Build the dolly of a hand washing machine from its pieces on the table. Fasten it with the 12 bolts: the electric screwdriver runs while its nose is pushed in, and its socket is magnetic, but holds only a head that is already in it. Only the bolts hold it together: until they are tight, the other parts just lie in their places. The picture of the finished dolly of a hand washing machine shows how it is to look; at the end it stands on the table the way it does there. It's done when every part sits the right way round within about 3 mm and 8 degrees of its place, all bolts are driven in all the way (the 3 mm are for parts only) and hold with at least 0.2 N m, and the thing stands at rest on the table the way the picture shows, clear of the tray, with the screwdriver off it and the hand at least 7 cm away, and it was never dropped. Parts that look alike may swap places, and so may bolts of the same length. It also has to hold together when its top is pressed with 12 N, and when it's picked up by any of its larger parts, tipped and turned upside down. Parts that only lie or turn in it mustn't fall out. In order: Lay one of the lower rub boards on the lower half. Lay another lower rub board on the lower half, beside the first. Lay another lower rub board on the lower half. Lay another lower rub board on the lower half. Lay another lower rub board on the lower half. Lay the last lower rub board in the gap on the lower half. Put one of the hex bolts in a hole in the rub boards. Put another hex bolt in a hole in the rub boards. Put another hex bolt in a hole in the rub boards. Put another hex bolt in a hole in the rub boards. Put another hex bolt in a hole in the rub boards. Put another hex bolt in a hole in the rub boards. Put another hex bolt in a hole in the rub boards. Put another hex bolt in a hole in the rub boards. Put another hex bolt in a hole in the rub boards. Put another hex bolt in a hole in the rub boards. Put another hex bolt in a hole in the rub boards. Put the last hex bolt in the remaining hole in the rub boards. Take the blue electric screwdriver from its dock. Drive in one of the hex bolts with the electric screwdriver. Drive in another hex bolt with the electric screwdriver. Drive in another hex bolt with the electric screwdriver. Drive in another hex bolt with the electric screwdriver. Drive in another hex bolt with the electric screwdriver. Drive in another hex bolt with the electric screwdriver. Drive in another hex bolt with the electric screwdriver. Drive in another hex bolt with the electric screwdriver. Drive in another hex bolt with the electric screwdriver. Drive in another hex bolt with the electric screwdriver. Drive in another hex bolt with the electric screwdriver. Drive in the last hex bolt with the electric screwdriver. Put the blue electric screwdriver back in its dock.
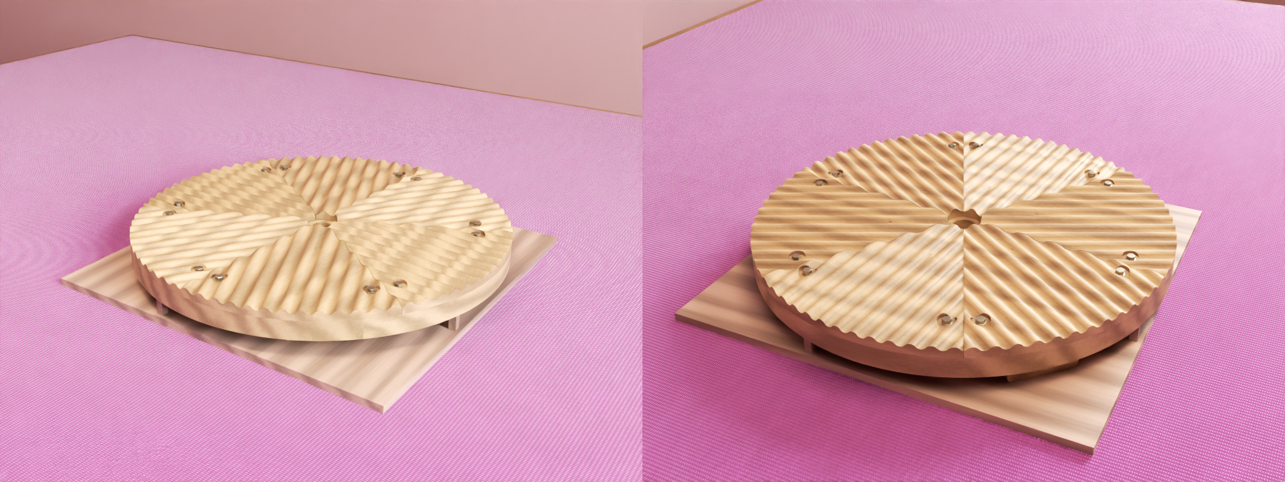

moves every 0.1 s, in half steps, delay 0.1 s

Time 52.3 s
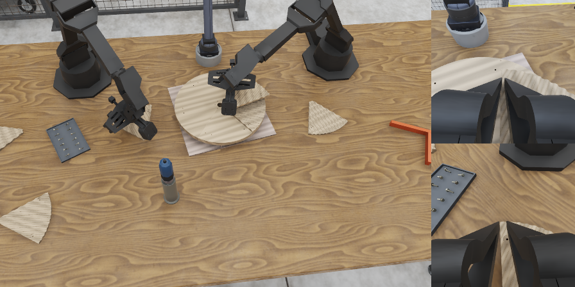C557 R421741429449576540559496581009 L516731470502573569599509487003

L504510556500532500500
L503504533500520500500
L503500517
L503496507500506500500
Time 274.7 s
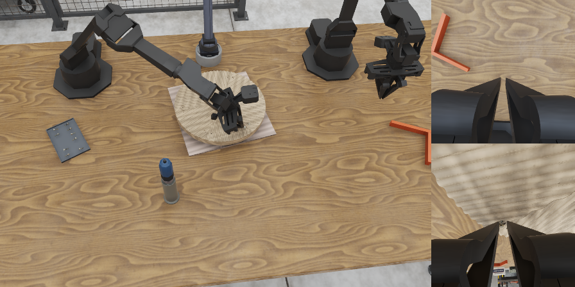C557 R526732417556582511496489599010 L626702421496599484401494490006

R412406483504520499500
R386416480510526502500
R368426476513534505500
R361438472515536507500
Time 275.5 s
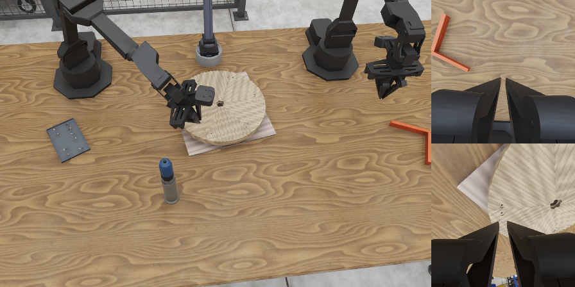C557 R491721411549587508530475592010 L626702421496599484401494490006

R354466483522548511500
R351472487524550511500
R349476490526554512500
R349478497528556514500
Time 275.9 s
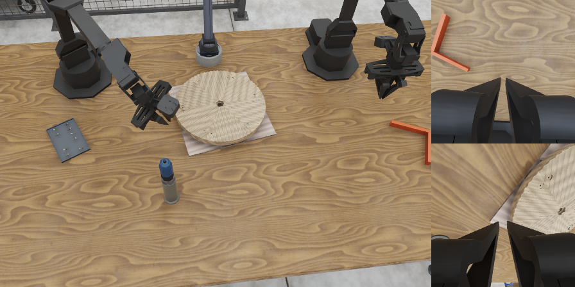C557 R467719408544589508556465575010 L626702421496599484401494490006

R352484503530560514500
R355488510532562515500
R358494515534566513500
R359496519536570514500
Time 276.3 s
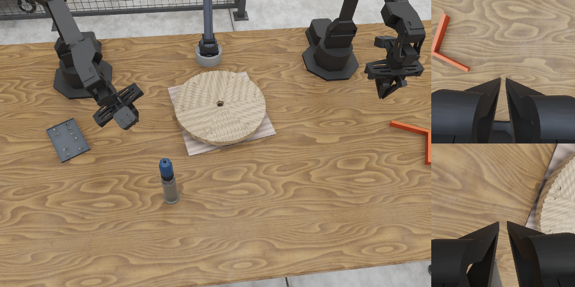C557 R440720408538592512583460539010 L626702421496599484401494490006

R362500526540574513500
R362506532542578513500
R364516535548582514500
R368530535552588515500
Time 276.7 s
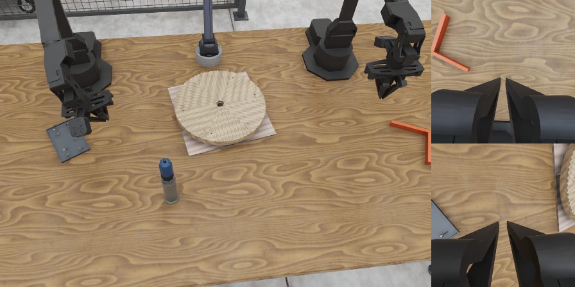C557 R418723413537591519593464489010 L626702421496599484401494490006

R371540528556590514500
R375548519557592512500
R384558500553584509500
R392562479545576508500
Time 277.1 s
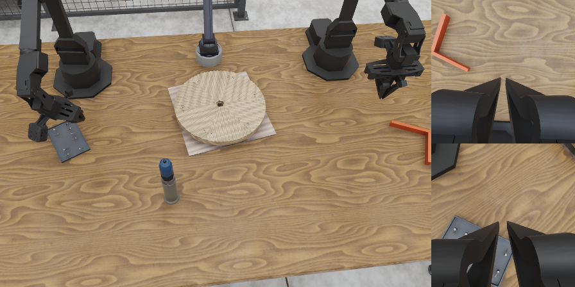C557 R398730415542587527575483436010 L626702421496599484401494490006

R413558465534558505500
R433546459522540503500
R458528467512522502500
R478514477504510501500
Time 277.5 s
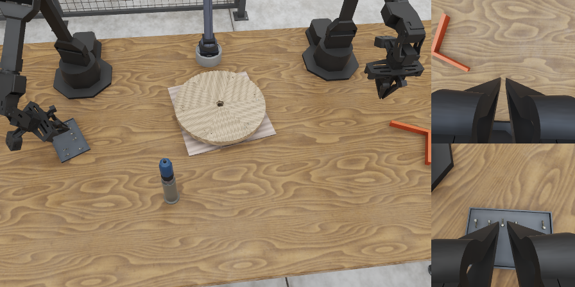C557 R386739411548583529555498416010 L626702421496599484401494490006

hold
hold
hold
hold
hold
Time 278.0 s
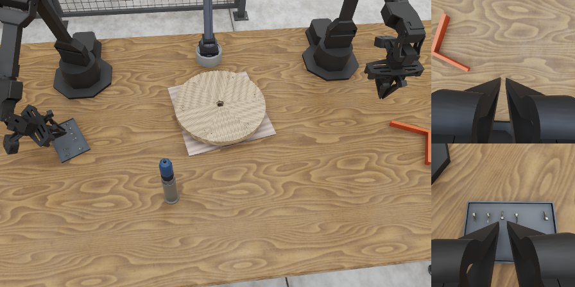C557 R385740411548582530554499416010 L626702421496599484401494490006

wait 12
R503494497496504501500
R508494502496508499500
R517502508496510499500
R522508513496512499500
R522514513498510500500
R518518512500508498500
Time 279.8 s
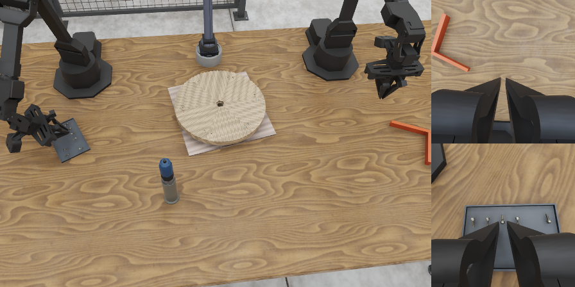C557 R388742413551582528550499413010 L626702421496599484401494490006

R511516506
R506514501
R502512500498500500500
R500508498
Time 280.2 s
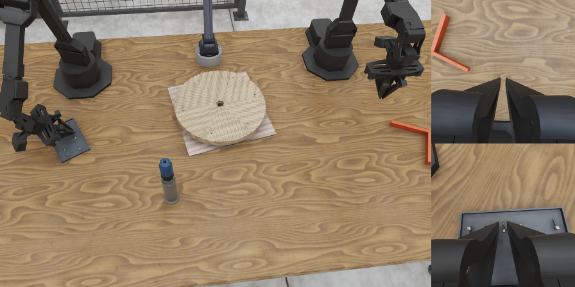C557 R389745414552581527548499412010 L626702421496599484401494490006

hold
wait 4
R501500496498500500490
hold
hold
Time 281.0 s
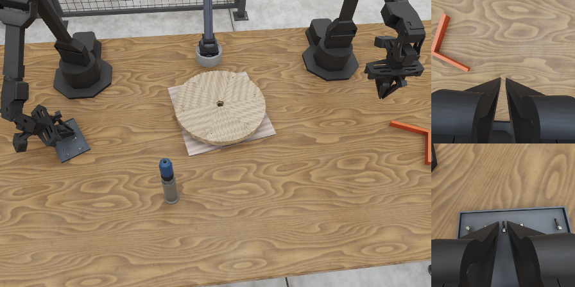C557 R389746414552581527548499412007 L626702421496599484401494490006

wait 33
R501498496
R499482494496500501500
R501464488493498503500
R510434480491490506500
R523406468488480510500
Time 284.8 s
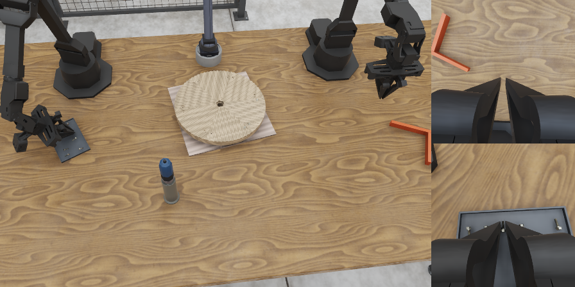C557 R389744414552581527548499412006 L626702421496599484401494490006

R546388455485466515500
R565384446482456519500
R584396440479448522500
R597412439477444524500
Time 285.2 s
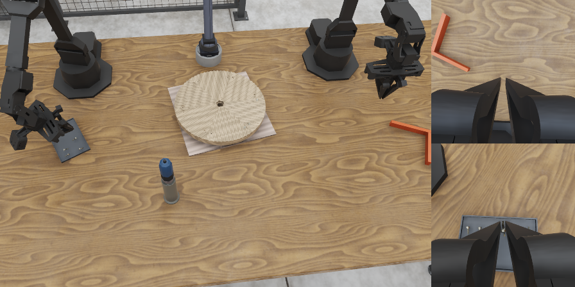C557 R396730408540586531562499422006 L626702421496599484401494490006

R609424441475444523500
R618432445471444522500
R624444453471446520500
R629452460468446516500
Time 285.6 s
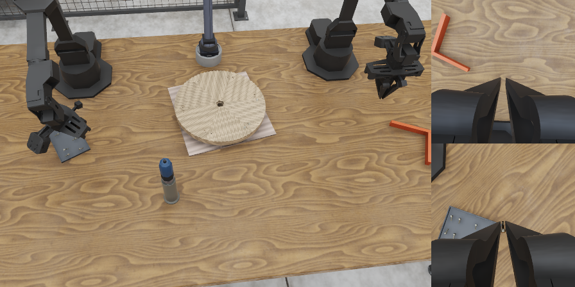C557 R414719399519594528583500445006 L626702421496599484401494490006

R636460467468448514500
R642466475467452511500
R646472484466454507500
R649476491466456505500
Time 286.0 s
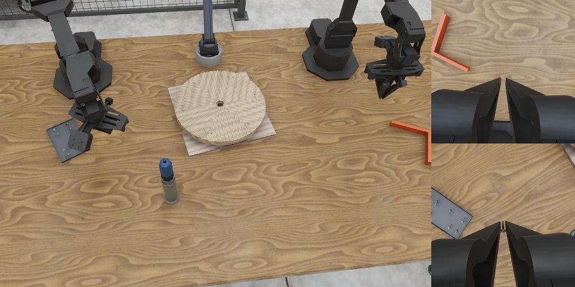C557 R435714395505598517596500471006 L626702421496599484401494490006

R648478497467456501500
R648478505467458499500
R648480515468460497500
R648482523468460495500
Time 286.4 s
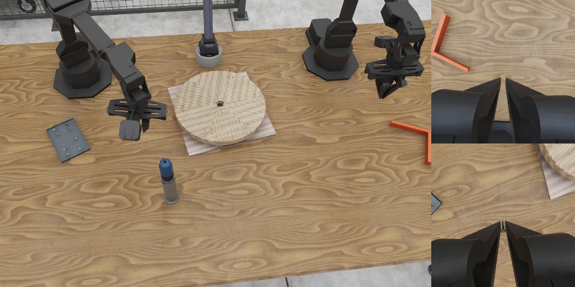C557 R458713396501600502600500495006 L626702421496599484401494490006

R648486533469462493500
R646488543471464492500
R642490553471466490500
R641492560472466488500
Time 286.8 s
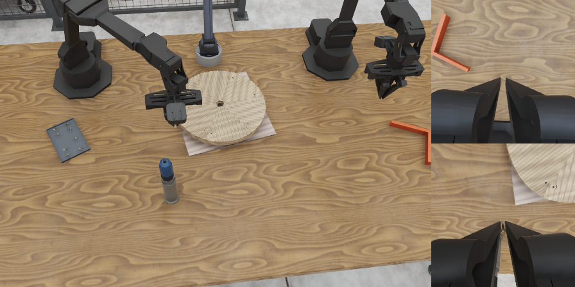C557 R478713401503599489599499514006 L626702421496599484401494490006

R637494568474466486500
R634498571474466486500
R630504579477468485500
R625508584477468483500
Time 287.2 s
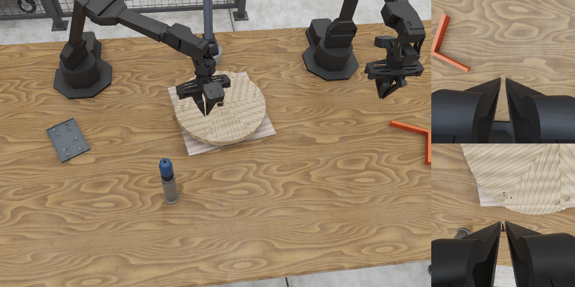C557 R502715414512596476594497535006 L626702421496599484401494490006

R620512591479470483500
R615512596479470481500
R609516601481472482500
R607520604483472482500
